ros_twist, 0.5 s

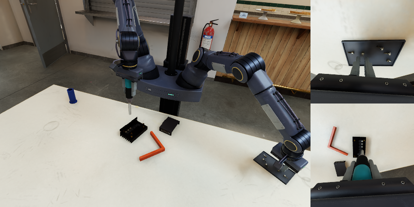R 436 -83 1011, 2 0 -100, -18 -98 0, 33. L 408 645 789, -26 24 -94, -68 -73 0, 11. Base. Camera 1037 223 1420, -78 -24 -57, -33 94 6

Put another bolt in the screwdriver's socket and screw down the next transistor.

right_twist: {linear: {x: 0.000, y: 0.000, z: 0.000}, angular: {x: 0.00, y: 0.00, z: 0.00}}
right_gripper: {position: 0.000}
left_twist: {linear: {x: 0.000, y: 0.001, z: -0.013}, angular: {x: 0.00, y: 0.00, z: 0.00}}
left_gripper: {position: 0.011}
cmd_vel: {linear: {x: 0.000, y: 0.000}, angular: {z: 0.000}}
